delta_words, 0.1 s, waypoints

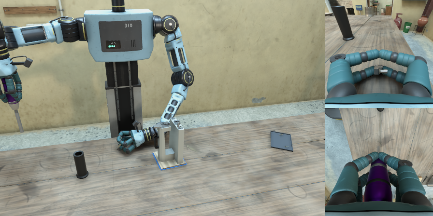R -500 348 746, 2 100 0, 22 -1 -98, 0, tips 20 -7 130, 19 5 131, -19 9 129, -19 -9 129. L -216 678 940, -95 16 -28, -28 0 96, 0, tips 19 6 107, 19 -6 107, -19 -12 107, -19 12 107. Base. Camera 709, 0 46 89, 100 0 0

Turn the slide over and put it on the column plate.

R up 1 tipaway 0t499508496i500485492m500489495r500512495 L right 1 down 8 tipaway 3 tipright 8t500498498i500504497m500504497r500496497 B500499500
